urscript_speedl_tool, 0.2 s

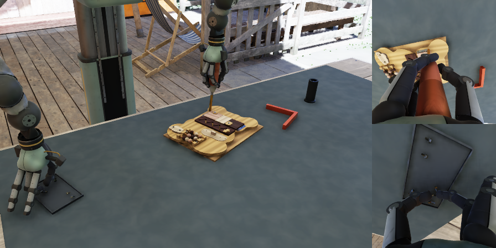R -403 626 731, 0 100 0, -28 0 -96, 7, tips 0 -13 129, 23 100 132, 0 12 131, -23 102 129. L 111 501 1200, 0 100 -5, 85 2 52, 27, tips 0 15 144, 23 0 146, 0 -30 147, -23 -1 145. Base. Camera 644, 0 50 87, 100 0 0

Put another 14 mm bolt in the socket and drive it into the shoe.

speedl(in_tool([-0.001, 0.001, 0.001, 0.00, 0.00, 0.00]), a=5) # right
rq_move(240) # right
set_thumb([0.000, 0.000, 0.000]) # right
set_index([0.000, 0.000, 0.000]) # right
set_middle([0.000, 0.000, 0.000]) # right
set_ring([0.000, 0.000, 0.000]) # right
speedl(in_tool([-0.012, -0.048, -0.004, -0.35, 0.09, 0.01]), a=5) # left
rq_move(231) # left
set_thumb([0.000, 0.000, 0.000]) # left
set_index([0.000, 0.000, 0.000]) # left
set_middle([0.000, 0.000, 0.000]) # left
set_ring([0.000, 0.000, 0.000]) # left
set_base([0.000, 0.000, 0.00])
